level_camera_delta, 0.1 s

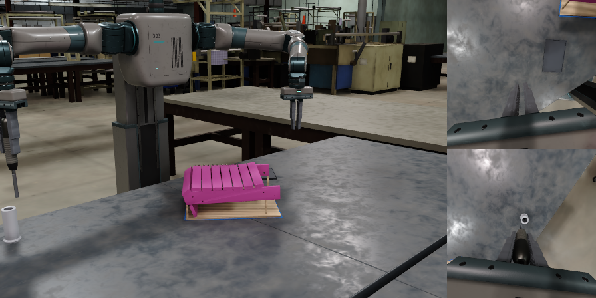R -597 314 1270, 1 100 1, -90 1 43, 30. L 304 401 1973, 0 100 0, -97 0 -24, 12. Base. Camera 582, 0 24 97, 100 1 0

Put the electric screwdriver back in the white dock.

R481508484499500501470 L500500500500500500500 B500500500
